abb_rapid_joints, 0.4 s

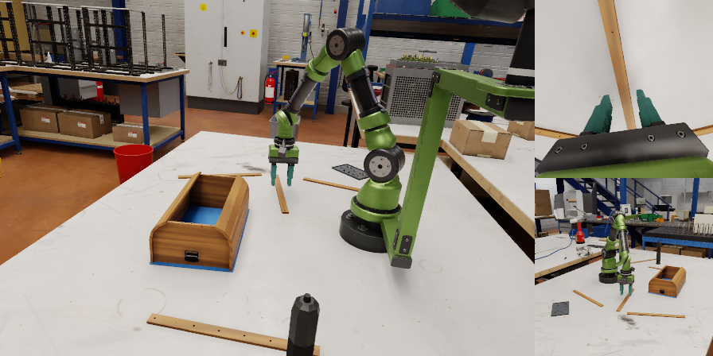R joints 22 24 -17 120 0 43 17, 282 -212 41, 0 0 -100, 97 25 0, 44. Camera 163 890 493, 14 -92 -37, -98 -18 7
MoveAbsJ [21.6,23.7,-17.5,120.5,0.1,43.5,17.4], vmax, fine, tool0;
g_MoveTo 44.0;

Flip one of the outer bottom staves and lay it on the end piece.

MoveAbsJ [22.3,26.0,-16.6,120.6,2.1,40.6,17.3], vmax, fine, tool0;
g_MoveTo 43.0;
